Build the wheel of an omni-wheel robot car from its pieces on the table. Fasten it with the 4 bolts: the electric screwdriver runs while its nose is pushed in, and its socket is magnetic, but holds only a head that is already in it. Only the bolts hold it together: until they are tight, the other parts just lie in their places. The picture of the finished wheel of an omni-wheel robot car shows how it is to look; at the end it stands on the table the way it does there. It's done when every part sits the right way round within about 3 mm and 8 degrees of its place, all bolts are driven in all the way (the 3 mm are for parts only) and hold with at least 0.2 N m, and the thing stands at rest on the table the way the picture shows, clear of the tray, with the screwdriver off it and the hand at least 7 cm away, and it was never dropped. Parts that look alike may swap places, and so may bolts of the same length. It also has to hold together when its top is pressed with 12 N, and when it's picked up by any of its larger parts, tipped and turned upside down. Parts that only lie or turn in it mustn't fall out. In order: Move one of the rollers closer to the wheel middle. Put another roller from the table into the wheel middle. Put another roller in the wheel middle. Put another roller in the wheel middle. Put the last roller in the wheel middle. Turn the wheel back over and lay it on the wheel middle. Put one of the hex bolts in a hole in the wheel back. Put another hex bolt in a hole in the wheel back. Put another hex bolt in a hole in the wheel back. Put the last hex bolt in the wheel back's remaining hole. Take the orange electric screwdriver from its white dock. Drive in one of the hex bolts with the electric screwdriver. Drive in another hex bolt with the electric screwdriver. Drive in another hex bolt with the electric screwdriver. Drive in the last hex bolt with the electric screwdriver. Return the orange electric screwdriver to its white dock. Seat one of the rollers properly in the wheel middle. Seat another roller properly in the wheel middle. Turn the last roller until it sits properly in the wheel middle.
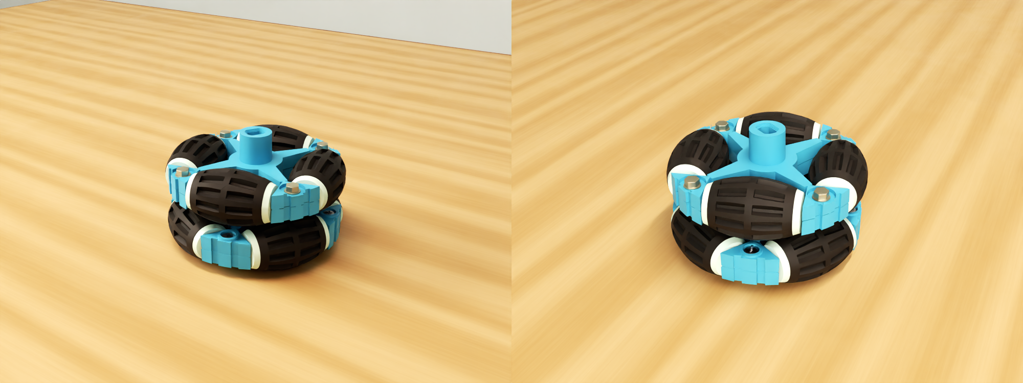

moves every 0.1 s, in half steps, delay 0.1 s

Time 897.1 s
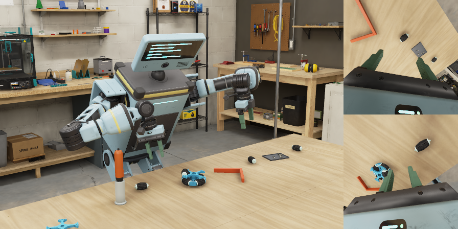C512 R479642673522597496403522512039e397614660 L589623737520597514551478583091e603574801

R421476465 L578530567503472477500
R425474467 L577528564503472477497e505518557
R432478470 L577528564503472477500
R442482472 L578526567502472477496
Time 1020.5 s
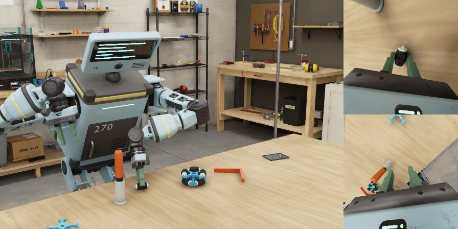C512 R402611625522598496403522512039e322596633 L463672667512590458476544586033e527602713

L499502502500500500500
hold
hold
L499502502502500501505
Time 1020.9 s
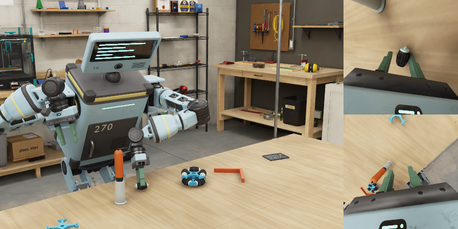C512 R402611625522598496403522512039e322596633 L463672667512589457476545586045e528602713

hold
hold
hold
hold
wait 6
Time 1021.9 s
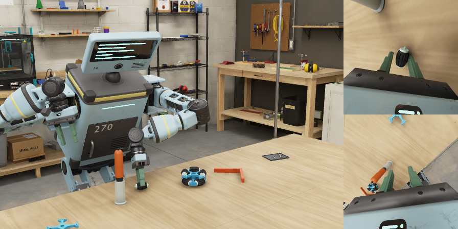C512 R402611625522598496403522512039e322596633 L463672667512590457475544586040e528602713

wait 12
L500500500506500501500
L500502504520500504500
L499502506532500507500
L500500504535500509500
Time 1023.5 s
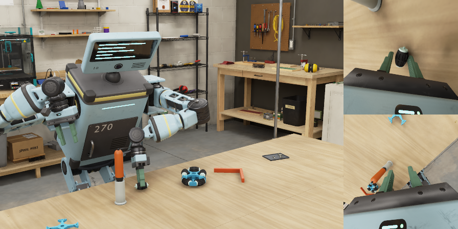C512 R402611625522598496403522512039e322596633 L463673667510594467475535590040e528602713

L498498504535500511500
L499500502535500511500
L500500500529500508500
L500500500522500505500e491498492
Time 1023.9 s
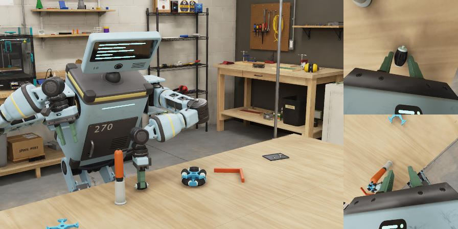C512 R402611625522598496403522512039e322596633 L463672668502600492473508596040e527601712

L499500502514500504500
hold
L500500500
L500500500500500500460
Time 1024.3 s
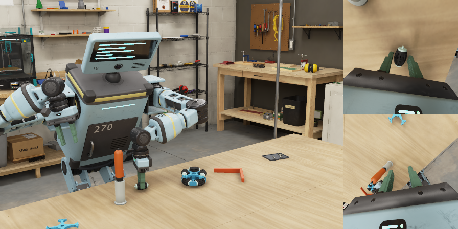C512 R402611625522598496403522512039e323596633 L463672668500600501473499596040e525601711

hold
hold
hold
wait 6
L501502498496500498500
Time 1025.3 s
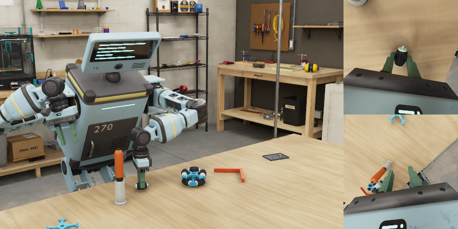C512 R402611625522598496403522512039e322596633 L463672668500600501473499596032e525601711

L501502498483500495500
L503502499469500491500
L503502499465500489500
L503502497465500489500
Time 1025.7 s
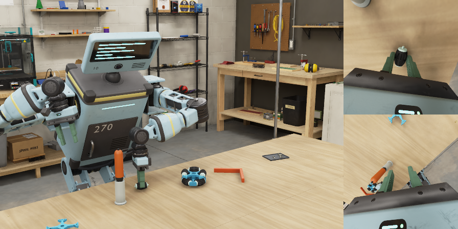C512 R402611625522598496403522512039e322596633 L463672668504599488473512596032e527600712

L502502496465500491500
L501502498468500493500
L501502498476500494500
L501502498486500496514e497500497
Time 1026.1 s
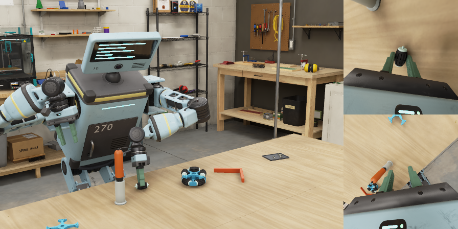C512 R402611625522598496403522512039e322596633 L463672668511592463475538589032e528600713

L501502498495500498508
L501502498498500499500
hold
hold
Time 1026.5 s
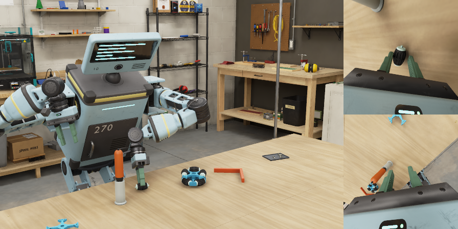C512 R402611625522598496403522512039e323596633 L463672667513589457476545586040e527600713

hold
hold
hold
hold
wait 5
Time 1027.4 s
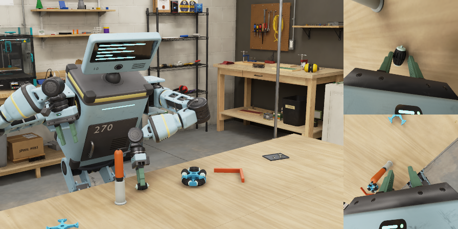C512 R402611625522598496403522512039e323596633 L463672668513589457476545586040e527600713

hold
hold
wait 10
L500502500502500501500
L501502498514500504500
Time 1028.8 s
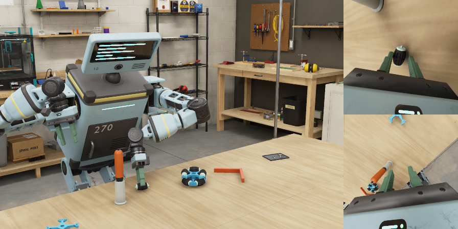C512 R402611625522598496403522512039e323596633 L463672668513589457476545586040e527600713

L502502496527500508500
L502502495535500509500
L502502496537500510500
L501500498535500509500
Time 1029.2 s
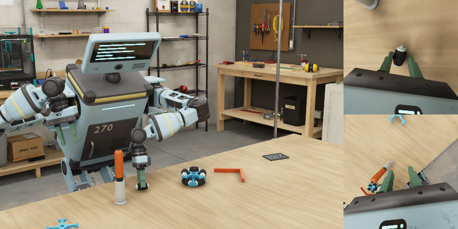C512 R402611625522598496403522512039e323596633 L463673667507597477474524593040e527599712

L500498500533500510500
L500498500525500507500
L500500500517500505500
L498500499
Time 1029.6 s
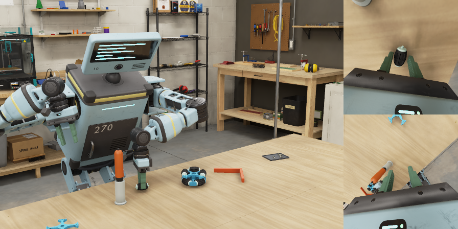C512 R402611625522598496403522512039e323596633 L463672667501600499473502596040e525599711

hold
hold
L500500500501500498460
hold
hold
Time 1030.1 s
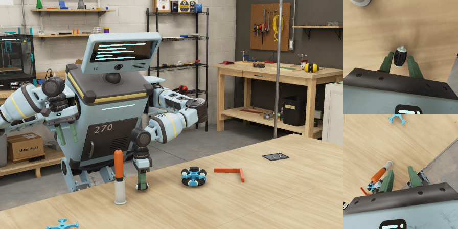C512 R402611625522598496403522512039e323596633 L463672667500600501473499596038e525600710

hold
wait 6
L502500501490500498500
L503500499475500493500
L503500499466498492500
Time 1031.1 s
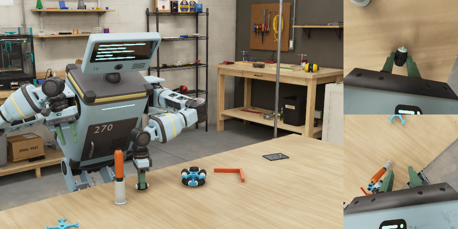C512 R402611625522598496403522512039e323596633 L463672667501600498473502596032e525600711

L500500500465500491500e507488505
L501500498466500492500
L501500498466500492500
L500500500473500492500
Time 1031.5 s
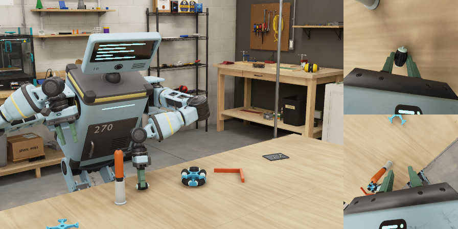C512 R402611625522598496403522512039e323596633 L464672666508596472474529592032e527598712

L498500499481500494515
L498500499491500496508
hold
L499502502500500500500
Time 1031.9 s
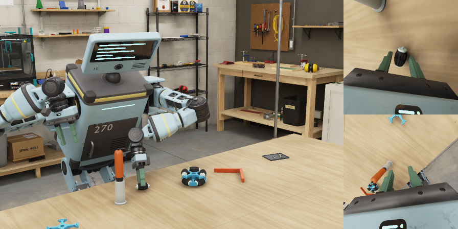C512 R402611625522598496403522512039e323596633 L464672666513589457476545586044e527599712

hold
hold
hold
hold
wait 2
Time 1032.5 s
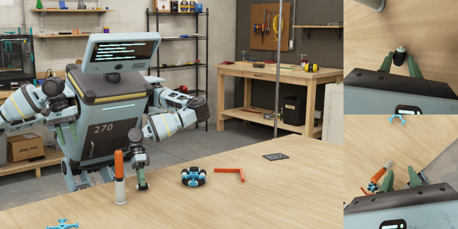C512 R402611625522598496403522512039e323596633 L463672666513589457476545586040e527599712

hold
hold
hold
hold
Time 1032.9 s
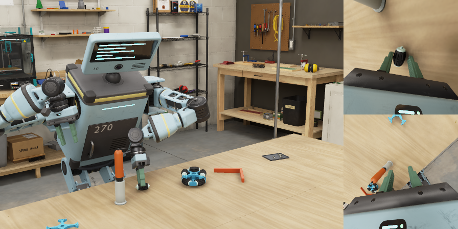C512 R402611625522598496403522512039e323596633 L463672666513589457476545586040e527599712

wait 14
L500500500502500501500
L503502499514500504500
L505502498527500508500
L503500497534500508500
L503500497535500509500e495488496
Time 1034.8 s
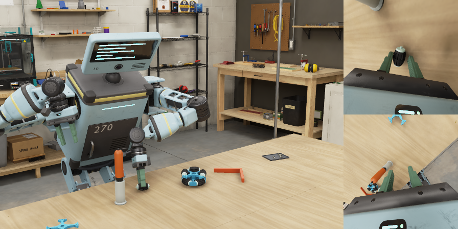C512 R402611625522598496403522512039e323596633 L464672666510594467474535590040e527598712

L501500498535500511500
L500502500533500510500
L499502502525500507500
L499500502517500505500
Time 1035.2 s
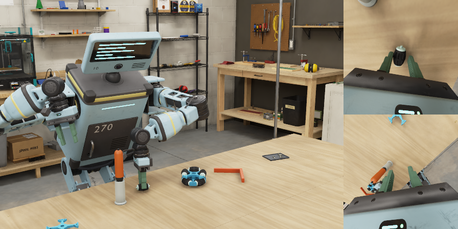C512 R402611625522598496403522512039e323596633 L464672666503600492473508596040e526597711

L499500502509500504500
L500500500
hold
L500500500500500500460
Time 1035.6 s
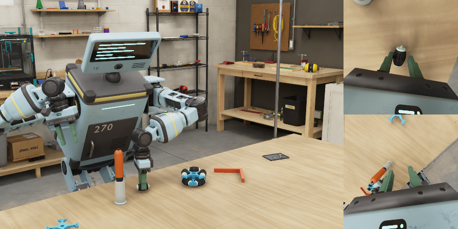C512 R402611625522598496403522512039e323596633 L464673666500600501473499596040e525598710

hold
hold
hold
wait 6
L500500500495500498500
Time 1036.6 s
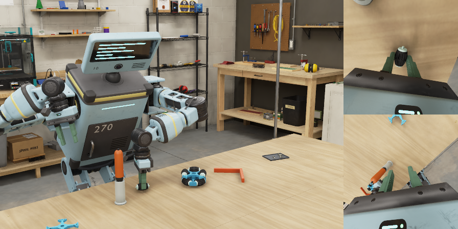C512 R402611625522598496403522512039e323596633 L464673666499600501473499596032e525598710

L501500498481500494500
L501500498469500491500
L501500498465500489500
L500500500465500489500
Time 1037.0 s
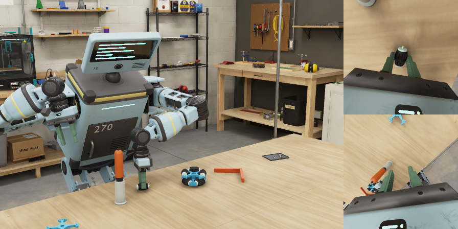C512 R402611625522598496403522512039e323596633 L464672666504599488473513595032e526597711

L501500498466500492500e502494501
L501500498470500493500
L500500500478500495500
L498500499486500496515
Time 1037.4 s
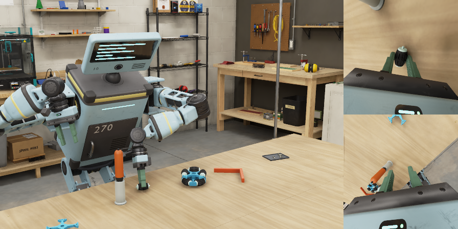C512 R402611625522598496403522512039e323597633 L464672666511592463475539589032e527596712

L498500499495500498508
L500500500498500499500
L500502500
hold
